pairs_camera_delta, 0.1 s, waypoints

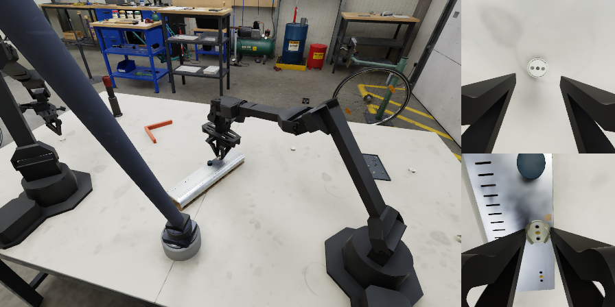R -36 5 852, -1 79 62, -75 -41 52, 22. L -728 -94 983, -2 81 58, 66 45 -61, 40. Camera 571, 1 -80 -60

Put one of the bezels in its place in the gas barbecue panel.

R: position x=+0 y=-2 z=-1 rotation rx=-0.2 ry=+0.1 rz=-0.1 grip=-2 | L: position x=+0 y=+0 z=+0 rotation rx=-0.3 ry=+0.7 rz=+0.4
